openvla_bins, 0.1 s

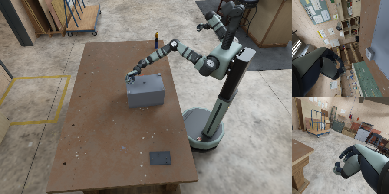R 554 -728 1981, -58 44 69, -6 -86 50, 5, tips 14 26 91, 15 52 92, 5 36 62, -8 34 55. L -124 -95 1389, -2 98 -17, 94 8 33, 0, tips 14 -34 90, 16 -45 91, 6 -37 58, -9 -35 52. Base. Camera 1251, 0 -67 -75

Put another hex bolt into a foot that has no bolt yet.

128 128 128 128 128 128 15 128 128 128 128 128 128 128 128 128 128 128 128 123 118 135 121 135 131 0 129 128 128 128 128 128 128 128 128 128 128 128 128 128 128
